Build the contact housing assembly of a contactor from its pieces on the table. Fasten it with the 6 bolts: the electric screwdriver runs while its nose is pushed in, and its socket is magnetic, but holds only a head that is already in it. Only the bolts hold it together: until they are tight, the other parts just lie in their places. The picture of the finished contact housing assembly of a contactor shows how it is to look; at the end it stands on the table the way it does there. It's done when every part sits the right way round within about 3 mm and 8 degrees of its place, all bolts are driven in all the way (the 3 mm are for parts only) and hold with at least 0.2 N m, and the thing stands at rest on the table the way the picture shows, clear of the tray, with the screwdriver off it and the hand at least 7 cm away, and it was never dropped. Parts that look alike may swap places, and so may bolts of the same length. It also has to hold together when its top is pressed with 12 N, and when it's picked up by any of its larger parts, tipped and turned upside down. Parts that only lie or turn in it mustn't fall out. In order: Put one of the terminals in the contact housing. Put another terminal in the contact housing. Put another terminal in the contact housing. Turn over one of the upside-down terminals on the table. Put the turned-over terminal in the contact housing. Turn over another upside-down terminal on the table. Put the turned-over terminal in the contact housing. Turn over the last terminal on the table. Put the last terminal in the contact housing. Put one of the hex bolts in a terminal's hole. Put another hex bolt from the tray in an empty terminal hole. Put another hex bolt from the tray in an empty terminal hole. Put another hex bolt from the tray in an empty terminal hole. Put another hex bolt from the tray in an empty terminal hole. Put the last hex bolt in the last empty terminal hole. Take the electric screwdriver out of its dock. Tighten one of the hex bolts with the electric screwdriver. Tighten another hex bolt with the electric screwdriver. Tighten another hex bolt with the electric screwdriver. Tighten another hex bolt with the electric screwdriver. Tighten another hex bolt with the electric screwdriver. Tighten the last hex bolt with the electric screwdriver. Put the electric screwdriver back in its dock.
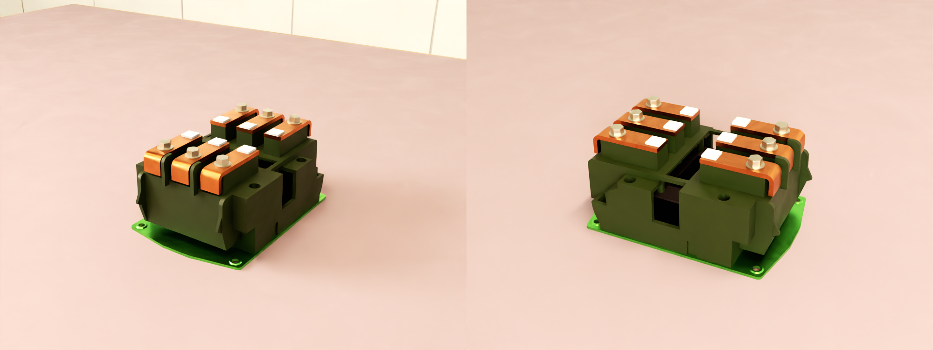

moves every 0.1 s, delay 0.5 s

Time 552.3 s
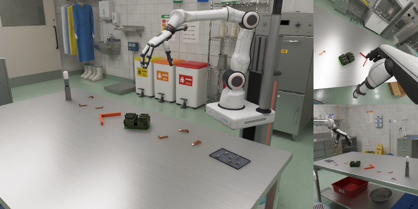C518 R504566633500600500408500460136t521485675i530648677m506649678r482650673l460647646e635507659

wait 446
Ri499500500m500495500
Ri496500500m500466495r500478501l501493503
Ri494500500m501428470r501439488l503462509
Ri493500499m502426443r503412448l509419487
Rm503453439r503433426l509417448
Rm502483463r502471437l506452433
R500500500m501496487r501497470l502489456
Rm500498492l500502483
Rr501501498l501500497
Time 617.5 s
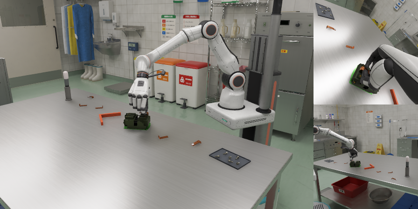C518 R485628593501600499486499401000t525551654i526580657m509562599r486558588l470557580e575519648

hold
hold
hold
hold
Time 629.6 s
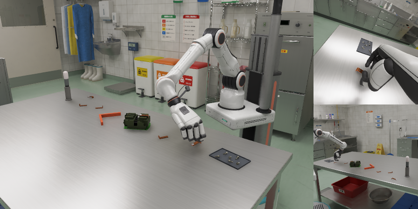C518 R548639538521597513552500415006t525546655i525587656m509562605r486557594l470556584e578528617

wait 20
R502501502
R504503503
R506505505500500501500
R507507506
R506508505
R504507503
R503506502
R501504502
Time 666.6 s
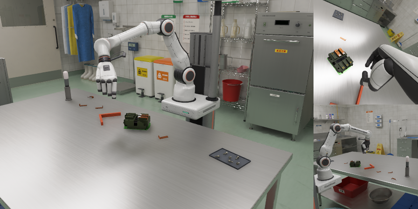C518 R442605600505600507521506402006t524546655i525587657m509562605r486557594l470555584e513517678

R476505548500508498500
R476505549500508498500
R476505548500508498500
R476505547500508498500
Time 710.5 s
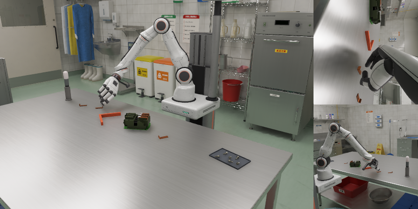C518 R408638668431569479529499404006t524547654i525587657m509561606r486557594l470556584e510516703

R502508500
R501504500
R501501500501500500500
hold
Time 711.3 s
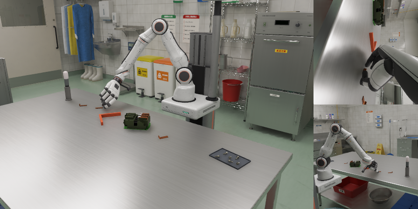C518 R410644668432570478530499404006t524547654i525587657m509561606r486557594l470556584e507517704

hold
Rt500504500i500497500
Rt500506500i500495500
Ri501495500
Ri501495500
Rt500502501i501495500
Rt500498500i500499499
Rt500502498i500496497m500500498r500500498l500500499
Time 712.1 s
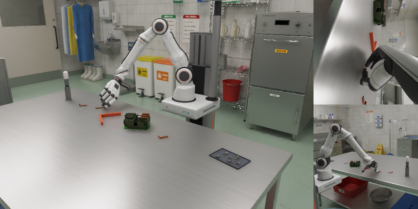C518 R410644668432570479530500404002t524550654i525585657m509561606r486557594l470556584e507517704

Rt501506496i501493495m500499495r500500496l500500496
R501498500t501509496i501492496r500500496
R501494500501501496500m500500495r500500496l501501496
R501490499501503492500t501510496i502491496m500500495r500500496l501501496
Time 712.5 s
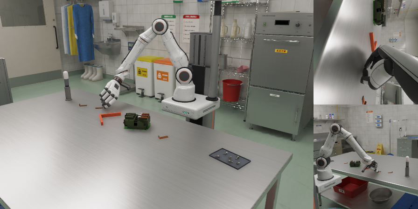C518 R410644668432570479530500404000t524552655i526582658m509561605r486557594l470556584e507517704

R501487498502506486500r500500496
R502487497503509481500m500500496r500501496l500501497
R501486496503510478500m500500496r500501496l500501497
R500488496503511478500i501490495m500500496r500501496l500501497
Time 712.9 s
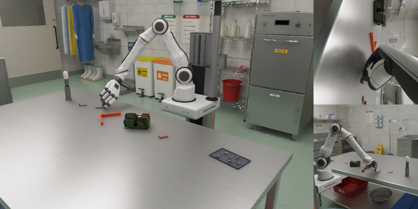C518 R410643668432570479529500404000t524551654i526581656m509561601r486557590l470556581e508517704

R499490496502512477500m500501496r500501496l500501497
R500492496501512477500m500501497r499501497
R500492496500511477500m500502498r499502498l499501498
R499493497499511477500m500502498
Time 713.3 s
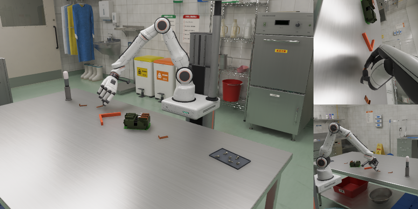C518 R412639668448585488519498402000t525552655i526581657m509561595r486558585l470557576e511515702

R498494497498511477500r500502499
R499496497497511477500r500502499
R499497497496511477500
R498498498495511477500
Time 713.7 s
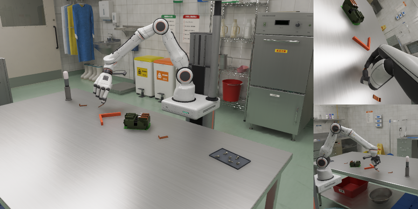C518 R413636667483598497500497400000t525552655i526581657m509562591r486559581l470559573e506517700

R497498498495511478500
R497499498494512478500
R497500498493513479500
R497501499492514480500
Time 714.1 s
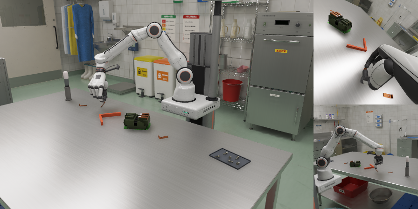C518 R414634665517598494482497402000t525552655i526581657m509564589r486561579l469559572e495525700

R496502499492515482500
R495504500492514484500
R495504502493510488500
R495504503495506492500
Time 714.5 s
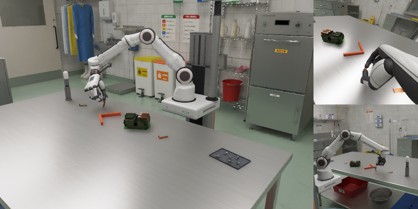C518 R414633664543589483467498406000t525552655i526581657m509564589r486561579l469559572e487532702

R497502502
R500501501499501499500t501510495
R501499500500500500500
hold
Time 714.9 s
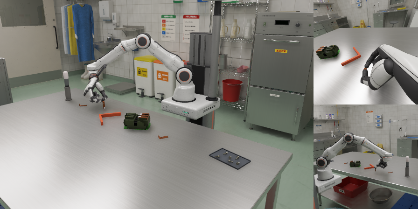C518 R413634663559572463448499415000t525552655i526581657m509564589r486561579l469559572e480540706

Rt501508496i502491496
R500500501t500506497i501493497
R498500502t500505497i501494497
R496501504t500504498i501495498
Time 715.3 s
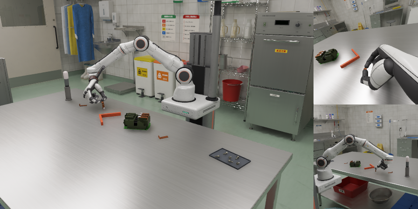C518 R411634663561568459445499417000t525552655i526581657m509564589r486561579l469559572e477544708

R495501504t500503498i501496498
R494502505m500500501r500500501l501500501
R493502505i500497498m500500502r500499502l501500502
R494502504t500502499m500499503l501499503
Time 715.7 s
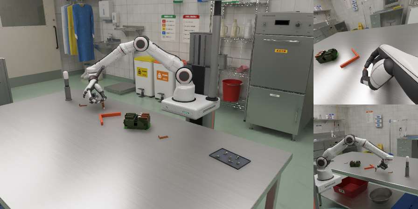C518 R411635664561568459445499416000t524552655i526581657m509564589r486561579l469559572e476545708

R495503504m500499503r500499502
R496502503m500499503r500499502l501499502
R497501503i500498499m500500503r500499502l501499502
R498500502r500499502
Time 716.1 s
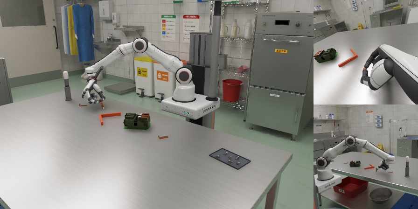C518 R407636666561568459445499416000t524552654i526581657m509564590r486561580l469559573e474548709

hold
Rt500501500i500499500m500500499r500500499
Rt500499500i500501500l500501499
Rt500498500
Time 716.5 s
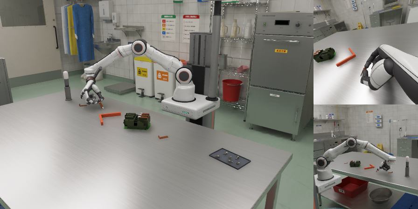C518 R405637667561568459445499416000t524552654i526581657m509562594r486560583l470558575e473551710

Rt500497500i500502500
Rt500496500i499505500m500500501r500500501l500499501
Rt500492500i499508499m500500503r500499503l500499502
Rt500489501i499511499l500500504
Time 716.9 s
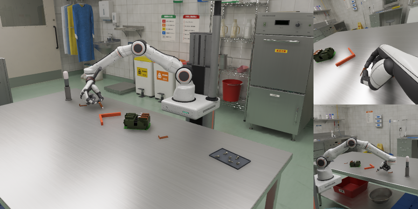C518 R405637668561568459445499416000t524552654i526581657m509563594r486559584l470557576e472551710

Rt500492501m500500508r500499503l500500505
Rt500496500m500500508r500500503
Rm500499507r500500503
Rm500500504r500500503l500500502
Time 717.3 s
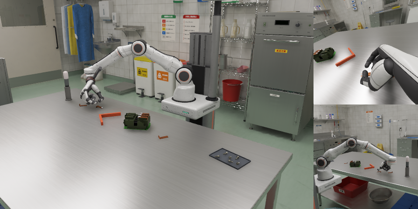C518 R405637668561568459445499416006t524547654i525586657m509562595r486559584l469557576e472551710

Rr500500503
Rr500500503l501500502
Rr500500503l501499501
Rr500499502l501499501
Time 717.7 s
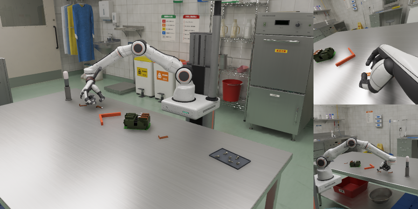C518 R405637668561568459445499416018t524539654i524594656m509562603r486558588l469557581e472551710

Rr500499502l500499501
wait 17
R501498499
R501496499
R501493500501500501500
R501491500502500503500
R502491499505499508500
R502492499510497516500
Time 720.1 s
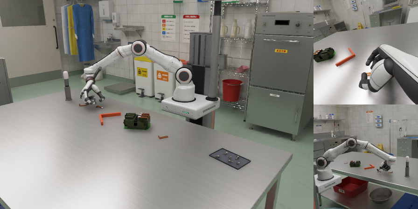C518 R405637667561568459445499416018t524539654i524594656m509562605r486557594l469556584e472551710

R502493499514497522500
R503496500515497524500
R504498500514496524500
R503499499514496524500
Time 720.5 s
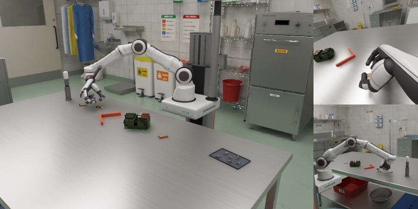C518 R405635667560569460445499416018t524539654i524594656m509562605r486557594l469556584e474549710

R503501499514496524500
R504502499513496524500
R505504499513497524500
R504505499512497522500
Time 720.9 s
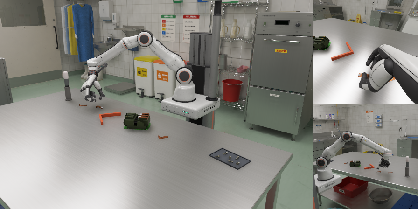C518 R404634668535591478449499414018t524539654i524594656m509562605r486557594l469556584e488530704

R504506500509497517500t500505500i500495500
R503507500506498511500
R502505500503499506500
Rt500502500i500496500
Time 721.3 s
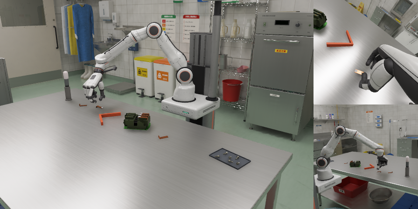C518 R403636669501600497455498411018t524539654i524594656m509562605r486557594l469556584e504519699

R500499500
Rt500501500
Rt500498500i500499500
Rt500501499i500497499m500500498r500500498l501500499
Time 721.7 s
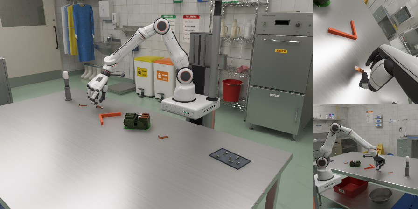C518 R403639669479597509458499409012t524543654i525590656m509562605r486557594l469556584e510516698

Rt501504498i501494498m500499495r500500496l501501496
Rt501506498r500500496
Rm500500495r500500496l501501496
Rt499499502i499504502m499500503r500500503l500500503
Ri499505502m499500503r500500503l500498504
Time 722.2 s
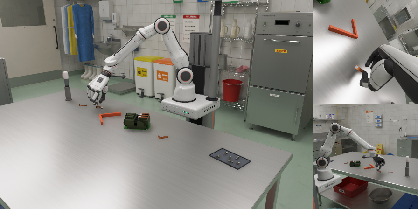C518 R403639669478597509458499409010t524544654i525587656m509562605r486557594l470556584e510516698

hold
Rm500501503r499500502l500499502
hold
hold
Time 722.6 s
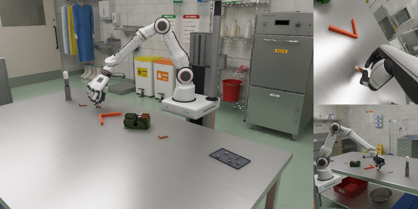C518 R403639669478597509458499409002t525549653i526582655m509562600r486557590l470557580e510516698

Rm500500501
hold
hold
hold
hold
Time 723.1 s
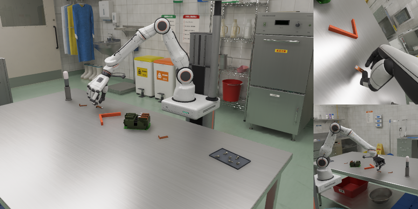C518 R403639669478597509458499409007t524546655i525587657m509562605r486557594l470555585e510516698

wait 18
R502501500
R505504499
R507507498
R507509497500501501500
R506509498
R505507499
R502505500
R501504500
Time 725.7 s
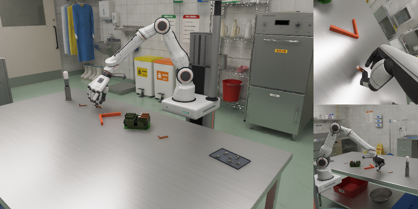C518 R404641669478597509458499409007t524546655i525587657m509562605r486557594l470555585e510516698

R501503500
hold
hold
hold
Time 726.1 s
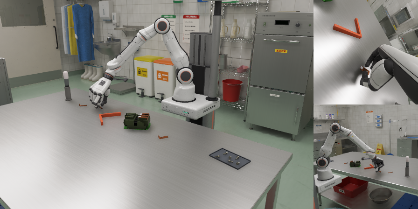C518 R406644668478597509457499410007t524546655i525587657m509562605r486557594l470555585e510516697

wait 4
Rt500503500i500497500
Rt501505500i501495500
Ri501495500
Rt500504500i500494500
Rt500503500i500495500
Rt500498499i500499499
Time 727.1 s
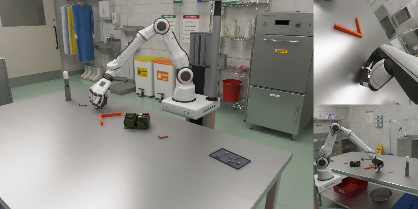C518 R406646668478597509457499410006t524547655i525587657m509562605r486557594l470555585e509516697

Rt500500498i500498498m500500499r500500498l500501498
Rt501502498i501497497m500500496r500500496l501500496
Rt500504499i500496499m500499495r500500496l501501496
R501497500m500500495r500500496l501501496
R500495500t500503499m500500495r500500496l501501496
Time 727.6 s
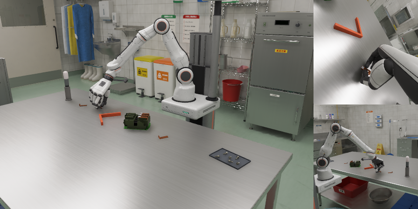C518 R406645668478597509457499410000t524551655i525581658m509562605r486557594l470555585e509516697

R500492500t500504499i501496498m500500495r500501496
R501489500m500500496r500501496l500501497
R501487500i501495498m500501496r500501497l500501497
R500486500t500504498i501495497m500501496r500501497l500501497
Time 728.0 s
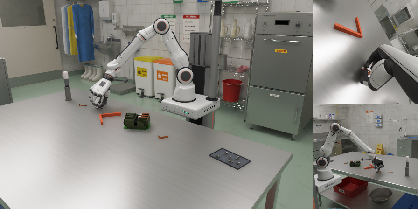C518 R406645668478597509457499410000t525551654i526581656m509561601r486557590l470556581e509516697

R500488500500500499500m500501496r500501497l500501497
R501491500m500501497r500501497
R501495500m500501497r500501497l500501498
Rm500501498r499502498
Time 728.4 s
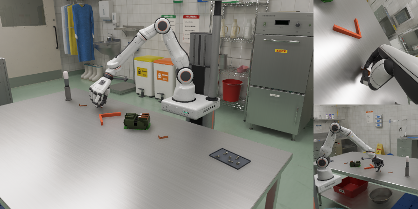C518 R406643668478597509457499410000t525551654i526580657m509561596r486557586l470557578e511515697

hold
Rr499502499
hold
hold
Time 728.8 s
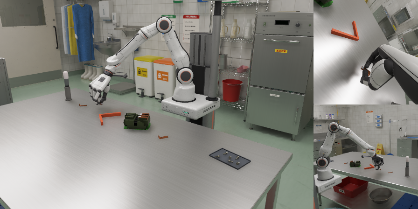C518 R406638668478597509457499410000t525551654i526580657m509563591r486558582l469558574e513514697

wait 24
R501498500t500503499
R501496500i501496498m500500501r500500501l501500501
R501494499t500502499m500499503r500500502l501499502
R502492498500499500500i500497498m500499504r500499503l501499503
R504490495m500499505r500499503l501499503
R508487490500499499500t499502500m500499504r500499503l501499503
R514486484499498499500m500500504r500499503
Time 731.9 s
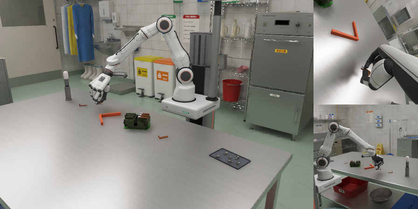C518 R406637668478597509457499410000t525551654i526580657m509564589r485561580l469559573e514514697

R521484476499496498500l501499502
R525484469499495497500t500502499m500500502r500499502
R528485464498495496500i500498499m500500502l500499502
R531487462498495496500
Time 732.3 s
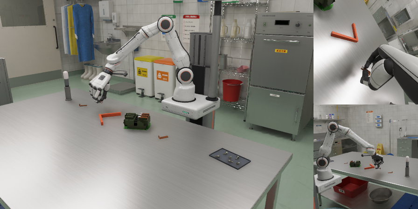C518 R407634666479597509458499409000t525551654i526580657m509562594r486559584l469558576e517513697

R532488461498495496500r500500501
R533490461498494496500m500500501
R532492462497494495500
R532494461497494495500
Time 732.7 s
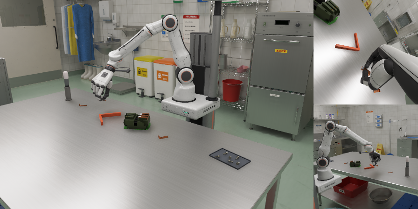C518 R417627655481598507464499407000t524551655i526580657m509562597r486558587l470557578e525510695

R532495460498494495500
R533496460498494496500
R532497461498494496500
R533498460498494495500
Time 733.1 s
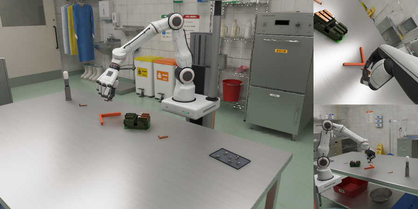C518 R429623640485599504470499405000t524551655i526580657m509562598r486558588l469556580e530509694

R532499459497494495500
R530502460497495495500r500500501
R526504466498496496500
R521506473498496497500
